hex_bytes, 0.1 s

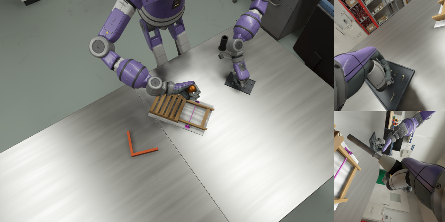R 123 946 532, 71 39 -59, 67 -14 72, 0, tips 35 63 103, 20 36 70, 5 36 69, -9 32 64. L 359 1104 717, 2 99 -12, -44 12 89, 0, tips 18 -41 104, 19 -54 106, 6 -45 63, -10 -43 56. Base. Camera 1100, -3 89 45, 100 3 0

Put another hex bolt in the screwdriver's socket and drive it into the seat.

800800800800800800FFF800800800800800800800800800800800800800800800800800800FFF800800800800800800800800800800800800800800800
